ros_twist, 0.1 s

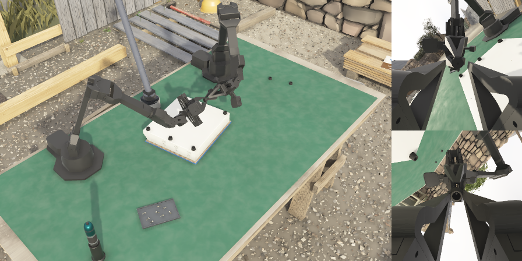R 329 41 190, 0 100 -1, -70 0 71, 18. L 328 72 187, 1 -100 -1, -70 0 -71, 34. Camera 1256 -977 1271, -51 53 -67, 73 69 -1

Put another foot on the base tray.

right_twist: {linear: {x: -0.020, y: -0.048, z: 0.016}, angular: {x: -0.09, y: 0.05, z: 0.22}}
right_gripper: {position: 0.013}
left_twist: {linear: {x: 0.006, y: 0.123, z: -0.008}, angular: {x: 0.19, y: -0.13, z: 0.02}}
left_gripper: {position: 0.034}
